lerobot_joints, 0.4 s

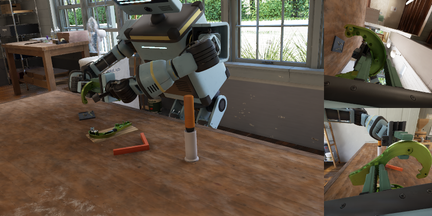R joints 75 44 -58 108 -42 36 -91, 473 -27 929, 2 100 -3, 97 -1 23, 7. L joints 123 38 -113 94 28 40 -35, 531 3 974, -2 -100 0, 0 0 100, 29. Torso joints 357. Base. Camera 1262 1144 1264, -67 -68 -30, -70 71 -7
{"right_j1.pos": 75.5, "right_j2.pos": 44.2, "right_j3.pos": -58.4, "right_j4.pos": 108.0, "right_j5.pos": -41.5, "right_j6.pos": 36.2, "right_j7.pos": -90.7, "right_grip.pos": 6, "left_j1.pos": 122.5, "left_j2.pos": 37.5, "left_j3.pos": -112.5, "left_j4.pos": 94.3, "left_j5.pos": 28.1, "left_j6.pos": 39.9, "left_j7.pos": -34.8, "left_grip.pos": 26, "t1.pos": 357.2, "forward.pos": 0.0, "left.pos": 0.0, "turn_left.pos": 0.0}

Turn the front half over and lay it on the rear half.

{"right_j1.pos": 75.5, "right_j2.pos": 44.2, "right_j3.pos": -58.4, "right_j4.pos": 108.0, "right_j5.pos": -41.5, "right_j6.pos": 36.2, "right_j7.pos": -90.6, "right_grip.pos": 0, "left_j1.pos": 122.5, "left_j2.pos": 37.5, "left_j3.pos": -112.5, "left_j4.pos": 94.3, "left_j5.pos": 28.1, "left_j6.pos": 39.9, "left_j7.pos": -34.8, "left_grip.pos": 40, "t1.pos": 357.2, "forward.pos": 0.0, "left.pos": 0.0, "turn_left.pos": 0.0}
